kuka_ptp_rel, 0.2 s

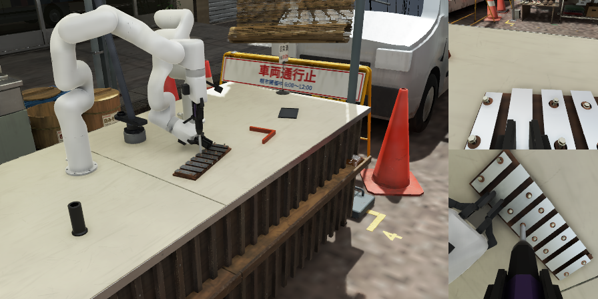R joints 25 4 22 116 -2 60 -14, 391 21 206, 1 0 -100, 88 -47 1, 28. L joints 76 21 -6 148 -90 65 168, 359 91 41, 90 24 -37, 26 -97 0, 13. Camera 1492 -1143 757, -58 70 -41, 78 63 -3

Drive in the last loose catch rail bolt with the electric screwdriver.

R: PTP_REL {A1 0.05, A2 0.21, A3 0.03, A4 0.01, A5 -0.10, A6 -0.20, A7 0.12}
R: GRIP(0.0)
